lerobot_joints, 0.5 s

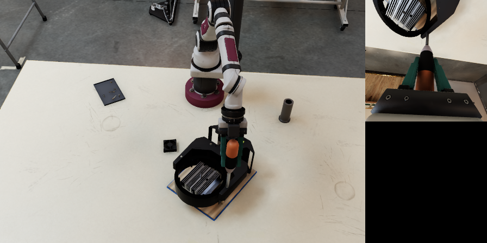R joints -12 31 79 -18 50 -4, 555 101 251, 46 4 -89, -9 100 0, 35. Camera 1338 30 1267, -68 -6 -73, -9 100 0
{"j1.pos": -11.7, "j2.pos": 30.7, "j3.pos": 78.9, "j4.pos": -17.7, "j5.pos": 50.4, "j6.pos": -4.2, "grip.pos": 44}

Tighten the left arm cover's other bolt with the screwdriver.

{"j1.pos": -12.1, "j2.pos": 28.4, "j3.pos": 79.6, "j4.pos": -18.2, "j5.pos": 52.1, "j6.pos": -4.4, "grip.pos": 32}
